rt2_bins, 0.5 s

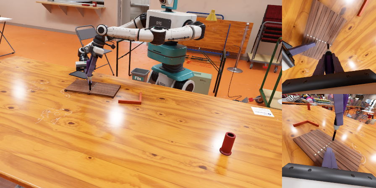R 611 -109 32, 23 82 -53, 96 -27 1, 0. L 655 -33 131, 33 -9 -94, 26 97 0, 27. Base. Camera 1171 1006 570, -60 -67 -44, -76 64 7

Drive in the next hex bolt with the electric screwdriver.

0 128 128 128 128 128 128 254 128 127 127 128 128 128 255 128 128 128
